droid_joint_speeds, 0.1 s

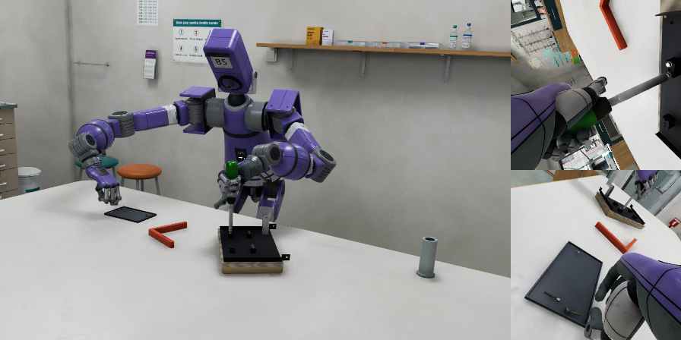R joints 112 46 -83 60 118 -69 -71, 615 -256 794, 0 0 -100, 24 97 0, 4, tips 17 33 106, 18 60 108, 6 43 74, -10 40 66. L joints 90 42 -44 85 45 -38 -67, 759 241 925, 88 34 -34, -32 94 11, 0, tips 66 -95 79, 21 -31 72, 5 -28 60, -10 -25 54. Torso joints 303. Base. Camera 2004 725 1324, -92 -31 -23, -33 94 4

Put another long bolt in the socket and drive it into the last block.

[0.00, 0.00, 0.00, 0.00, 0.00, 0.00, 0.00, 0.96, 0.000, 0.000, 0.000, 0.000, 0.000, 0.000, 0.000, 0.000, 0.000, 0.000, 0.000, 0.000, -0.06, 0.07, 0.04, 0.19, -0.07, -0.08, 0.12, 1.00, 0.000, 0.000, 0.000, 0.000, 0.000, 0.000, 0.000, 0.000, 0.000, 0.000, 0.000, 0.000, 0.000, 0.000, 0.000, 0.00]
